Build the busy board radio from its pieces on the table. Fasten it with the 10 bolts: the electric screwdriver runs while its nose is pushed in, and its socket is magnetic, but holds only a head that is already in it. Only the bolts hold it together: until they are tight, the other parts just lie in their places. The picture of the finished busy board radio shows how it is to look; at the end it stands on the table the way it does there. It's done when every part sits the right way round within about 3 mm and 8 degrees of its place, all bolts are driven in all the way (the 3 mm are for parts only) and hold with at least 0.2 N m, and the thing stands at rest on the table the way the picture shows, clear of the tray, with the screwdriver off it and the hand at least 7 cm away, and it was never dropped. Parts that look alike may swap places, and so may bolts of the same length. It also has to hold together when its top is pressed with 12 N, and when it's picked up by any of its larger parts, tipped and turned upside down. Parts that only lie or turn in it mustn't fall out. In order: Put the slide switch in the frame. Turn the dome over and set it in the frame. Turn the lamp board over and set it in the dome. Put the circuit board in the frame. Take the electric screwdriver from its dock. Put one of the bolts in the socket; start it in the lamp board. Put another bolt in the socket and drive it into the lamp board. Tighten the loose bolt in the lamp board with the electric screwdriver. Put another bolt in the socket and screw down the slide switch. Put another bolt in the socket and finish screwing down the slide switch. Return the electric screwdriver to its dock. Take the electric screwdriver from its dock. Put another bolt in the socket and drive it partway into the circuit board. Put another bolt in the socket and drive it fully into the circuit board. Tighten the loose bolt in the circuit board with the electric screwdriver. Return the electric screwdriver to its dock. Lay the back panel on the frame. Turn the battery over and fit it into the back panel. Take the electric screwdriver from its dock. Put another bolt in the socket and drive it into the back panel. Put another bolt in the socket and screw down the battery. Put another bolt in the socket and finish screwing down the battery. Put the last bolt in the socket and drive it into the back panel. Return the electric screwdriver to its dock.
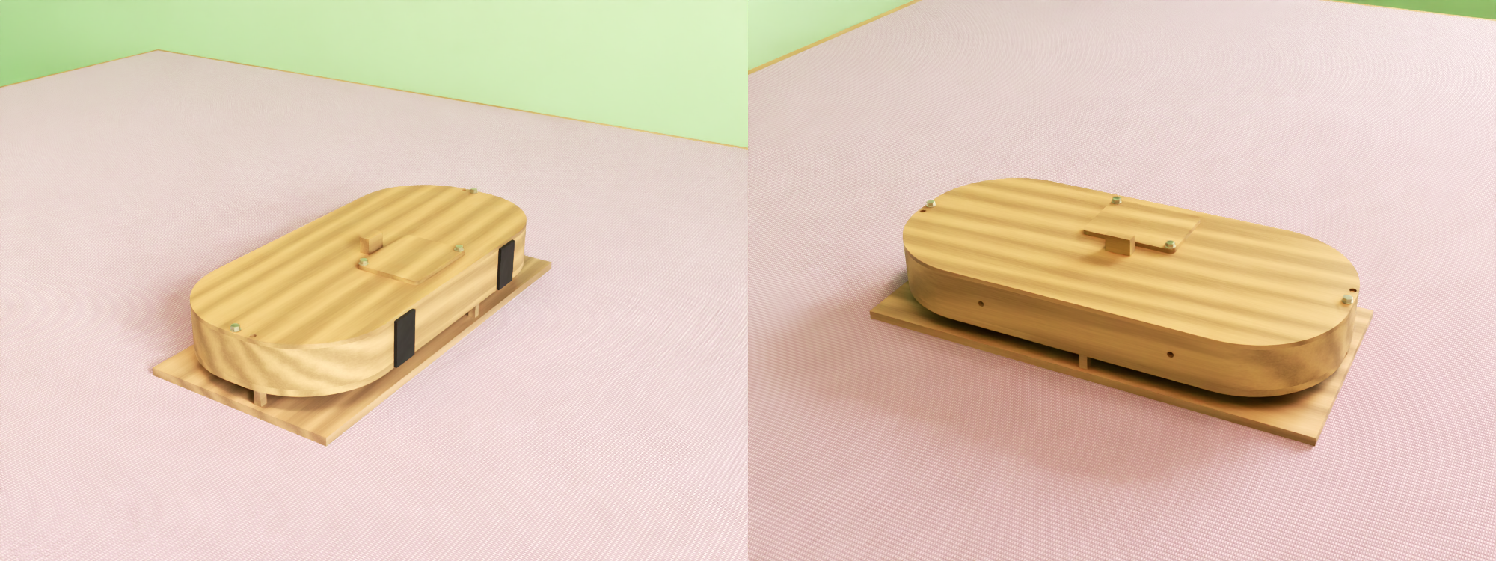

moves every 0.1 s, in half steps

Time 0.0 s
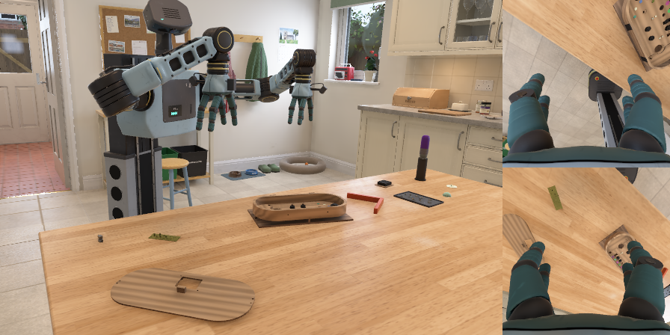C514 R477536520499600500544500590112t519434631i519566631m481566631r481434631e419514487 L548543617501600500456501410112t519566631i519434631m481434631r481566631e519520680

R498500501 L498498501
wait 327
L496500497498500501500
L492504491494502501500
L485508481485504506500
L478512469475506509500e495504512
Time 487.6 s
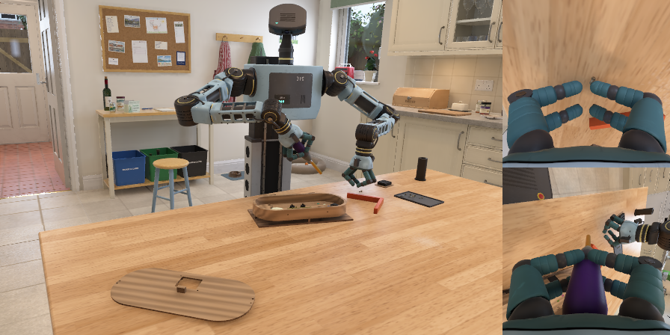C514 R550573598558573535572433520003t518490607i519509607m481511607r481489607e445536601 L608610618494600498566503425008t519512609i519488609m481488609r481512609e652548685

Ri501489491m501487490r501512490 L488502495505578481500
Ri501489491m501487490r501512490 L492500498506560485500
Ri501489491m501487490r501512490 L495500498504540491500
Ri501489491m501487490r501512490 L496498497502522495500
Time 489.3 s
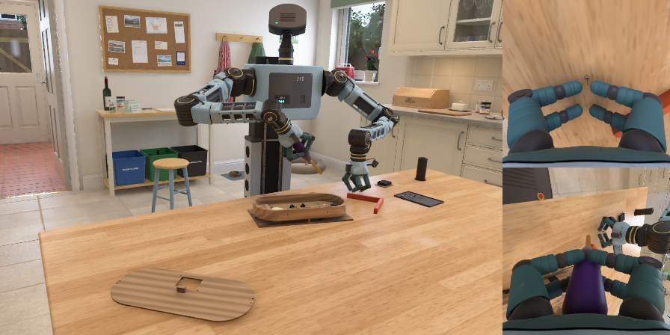C514 R550573598558573535572433520003t518490607i519509607m481511607r481489607e445536601 L606616617503600502531501405008t519512609i519488609m481488609r481512609e649550678

Ri501489491m501487490r501512490 L499522503
Ri501489491m501487490r501512490 L499516503
Ri501489491m501487490r501512490 L499514503
Ri501489491m501487490r501512490 L499514503502500499500t500499501i500501501
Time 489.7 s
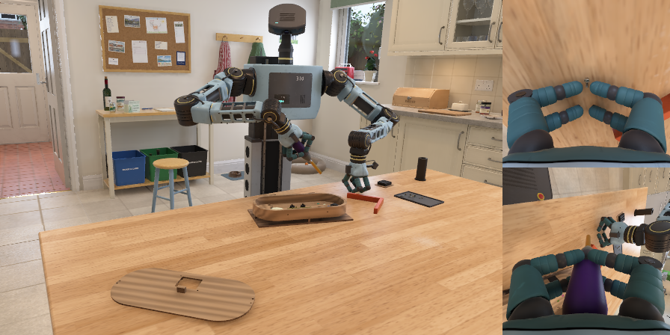C514 R550573599558573535572433520003t518490607i519509607m481511607r481489607e445536601 L606617617502600501530500405007t519512608i519488608m481489607r481511608e649551679

Ri501489491m501487490r501512490 Lt500496501i500504501m500503502r500496502
Ri501489491m501487490r501512490
Ri501489491m501487490r501512490 Lt500496501i500504501m500503502r500497502
Ri501489491m501487490r501512490 Lt500496501i500504501m500503502r500497502
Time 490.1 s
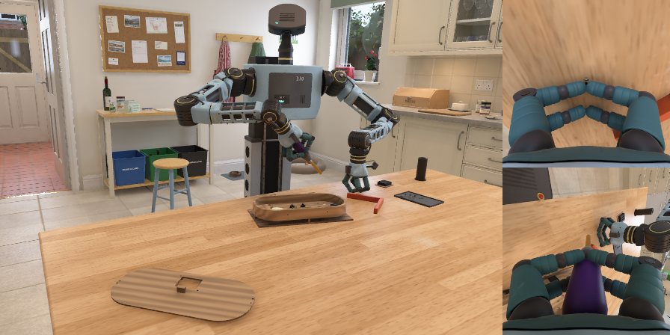C514 R550573599558573535572433520003t518490607i519509607m481511607r481489607e445536601 L606617617503600501530500405000t519507608i519492608m481492607r481507607e649551679

Ri501489491m501487490r501512490 L500510504i500504501m500503502r500497502
Ri501489491m501487490r501512490 L499506503m500503502
Ri501489491m501487490r501512490 L499504503t500499500i500501499m500501500r500499500
Ri501489491m501487490r501512490 L499502503t500499499i500502498m500502499r500498499
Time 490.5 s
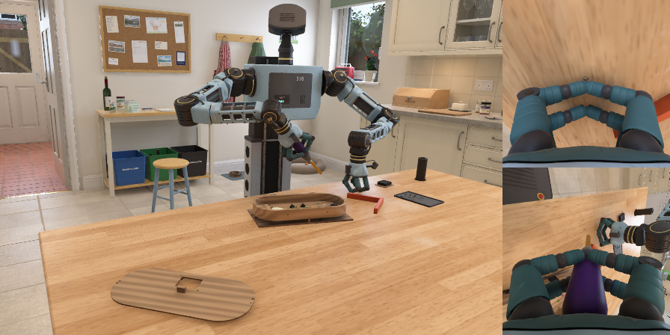C514 R550573599558573535572433520003t518490607i519509607m481511607r481489607e445536601 L606617617503600501530501405000t519505609i519495608m481493608r481506608e649551679

Ri501489491m501487490r501512490 L501502502t500498498i500503498m500503498r500497498
Ri501489491m501487490r501512490 L501500502m500503499
Ri501489491m501487490r501512490 L499498503
Ri501489491m501487490r501512490 Lt500497499i500504498m500504499r500496499
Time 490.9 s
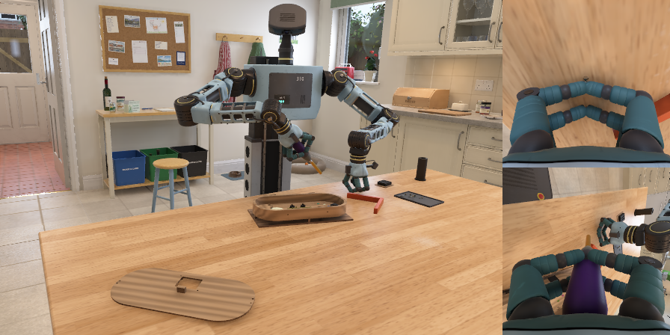C514 R550573598558573535572433520003t518490607i519509607m481511607r481489607e445536601 L606617617503600502530501405000t519505608i519495608m481494608r481506608e649551679

Ri501489491m501487490r501512490 L499496503m500504498r500496498
Ri501489491m501487490r501512490 Lt500496498i500505497m500505497r500495497
Ri501489491m501487490r501512490 L501496502t500496497i500506496m500506496r500494496
Ri501489491m501487490r501512490 L501494502i500507495
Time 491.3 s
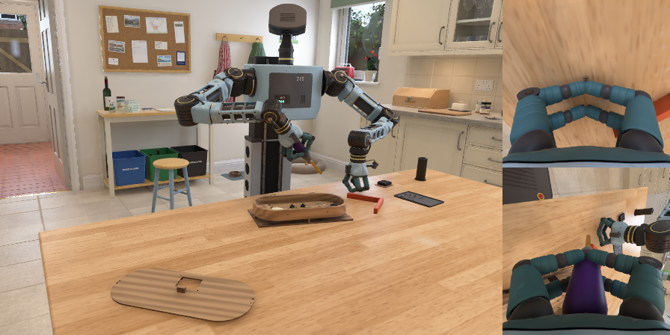C514 R550573598558573535572433520003t518490607i519509607m481511607r481489607e445536601 L606616617503600502530501405000t519504609i519495608m481494608r481505608e649551679

Ri501489491m501487490r501512490 L501490502t500495496i500508494m500507495r500493495
Ri501489491m501487490r501512490 L499484503r500492495
Ri501489491m501487490r501512490 L499478503i500509493m500508494r500492494
Ri501489491m501487490r501512490 L500474500t500494496
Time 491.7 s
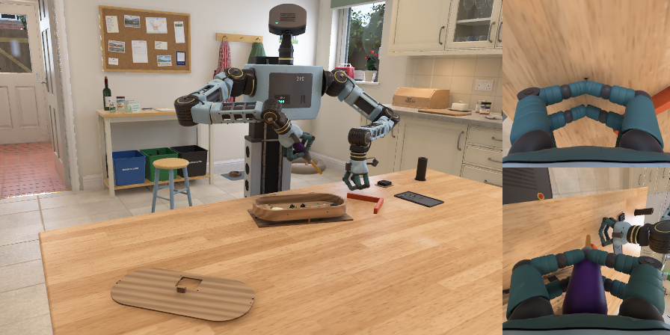C514 R550573598558573535572433520003t518490607i519509607m481511607r481489607e445536601 L606613617503600502530501405000t519504609i519495608m481494608r481505608e649550679

Ri501489491m501487490r501512490 L500474500t500494495i500510492m500509493r500491493
Ri501489491m501487490r501512490 L500480500
Ri501489491m501487490r501512490 L499486503t500493494i500511491m500510492r500490492
Ri501489491m501487490r501512490
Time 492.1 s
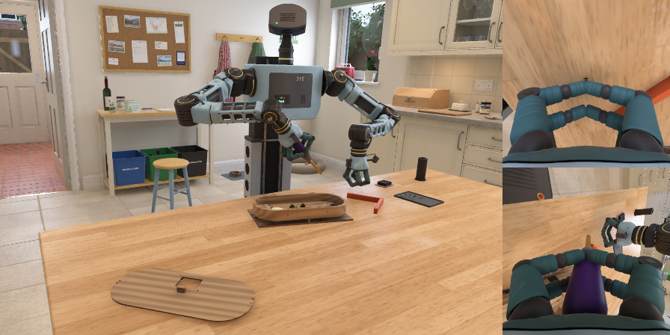C514 R550573598558573535572433520003t518490607i519509607m481511607r481489607e445536601 L606610617503600502530501405000t519504609i519495609m481494608r481505608e650549678

Ri501489491m501487490r501512490 Li500512490m500511491r500489491
Ri501489491m501487490r501512490
Ri501489491m501487490r501512490 Lt500492493i500513489m500512490r500488490
Ri501489491m501487490r501512490
Ri501489491m501487490r501512490 Lt500491492i500514488m500513489r500487489
Ri501489491m501487490r501512490
Ri501489491m501487490r501512490
Ri501489491m501487490r501512490
R502496503i501489491m501487490r501512490 L500498500498496501500
R505496504i501489491m501487490r501512490 L502498499499490503500
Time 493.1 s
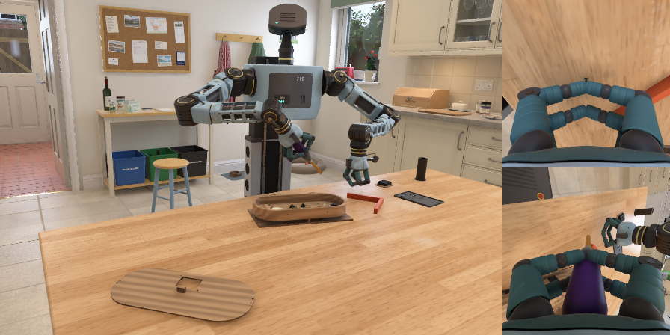C514 R550573599558573535572433520003t518490607i519509607m481511607r481489607e445536601 L606610617503600502531501405000t519504609i519495609m481495608r481505608e650549678

R507496505i501489491m501487490r501512490 L501496497497480504500
R512496505i501489491m501487490r501512490 L503496496497472506500
R515496506i501489491m501487490r501512490 L505494497496462509500
R520496507i501489491m501487490r501512490 L507494496497454511500
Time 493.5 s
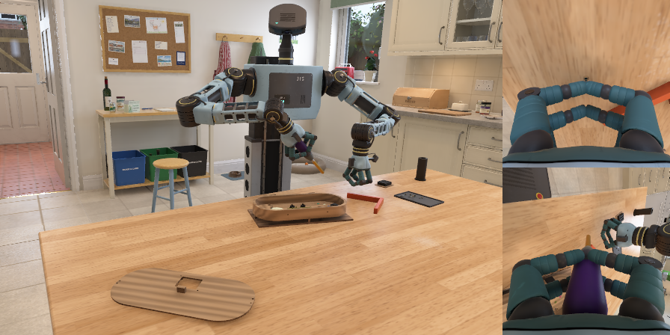C514 R552573599558573535572433520003t518490607i519509607m481511607r481489607e447536601 L607609616498600500547501412000t519504609i519495609m481495608r481505608e651549680

R525498511i501489491m501487490r501512490 L509494495496446514500
R527498512i501489491m501487490r501512490 L511494496496440514500
R528498514i501489491m501487490r501512490e524502486 L512494498497436515500
R529496511i501489491m501487490r501512490 L512492498498434517500t500492493i500513489m500512490r500488490
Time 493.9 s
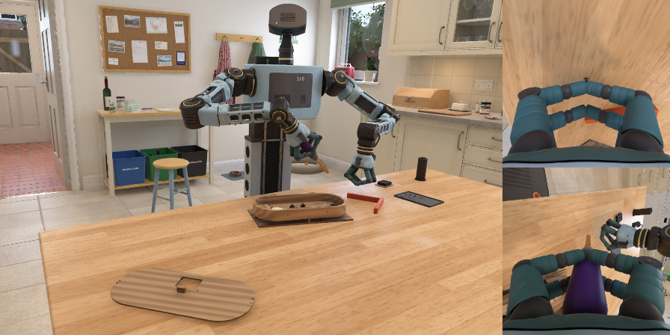C514 R557573601558573535572433520003t518490607i519509607m481511607r481489607e451537599 L608608615491599496575505434000t519504608i519495608m481495608r481505608e652548684

R529494511i501489491m501487490r501512490 L513492499499432519500t500493495i500510492m500509493r500491493
R528496509i501489491m501487490r501512490 L513494499500434521500t500495496i500507494m500506495r500494495
R528496509i501489491m501487490r501512490 L514494501502434520500t500497498i500504497m500504498r500497498
R528498509500500500500i501489491m501487490r501512490 L514496501505434520500t500498498i500503497m500503498r500498498
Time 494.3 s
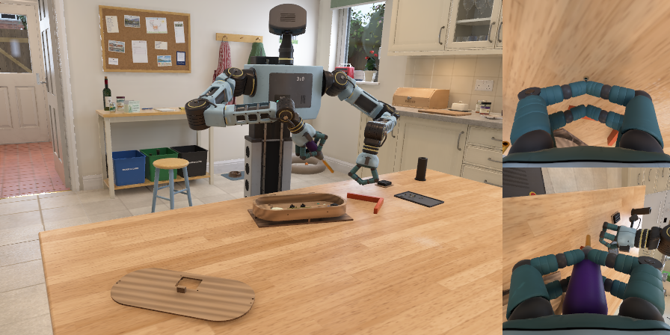C514 R563573602558573535572433520003t518490607i519509607m481511607r481489607e455538597 L611607614481598491594515469000t519504609i519495609m481494608r481505608e653547689

R526496510i501489491m501487490r501512490 L515496503506434522500i500503498r500497498
R526498510i501489491m501487490r501512490 L515496503506436522500
R528498509i501489491m501487490r501512490 L518496504508436523500t500498499
R529498511i501489491m501487490r501512490 L517496506510436522500
